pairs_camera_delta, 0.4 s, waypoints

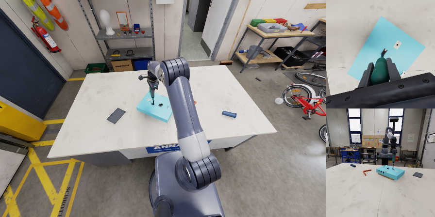R -91 -125 862, -14 64 76, -41 -73 55, 31. Base. Head -6 54. Camera 843, 0 -59 -81

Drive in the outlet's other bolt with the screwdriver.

position x=+0 y=+3 z=+3 rotation rx=+0.1 ry=+0.0 rz=+0.0 grip=-31 | base forward=+0 left=+0 turn_left=+0.0
